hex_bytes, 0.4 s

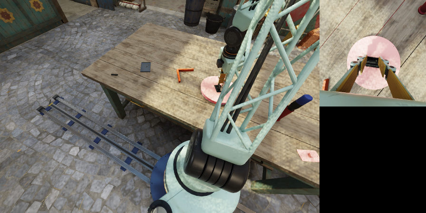R 403 588 569, 22 97 8, 4 8 -100, 48. Base. Camera 664, 0 83 56, 100 0 0

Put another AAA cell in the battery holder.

7CF80285C818801807C12800800800
